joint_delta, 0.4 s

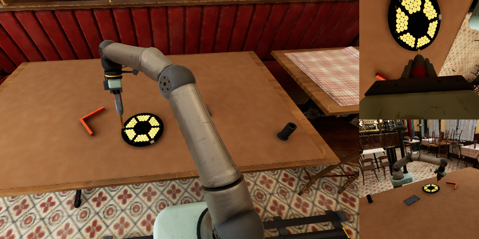R joints -15 56 35 52 -10 95 -63, 542 351 141, -41 6 -91, -89 -26 38, 30. Torso joints 404. Base. Camera 9 141 651, 63 -7 -77, -12 -99 0

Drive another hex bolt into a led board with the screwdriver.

R495493497490495519500470 B500500500
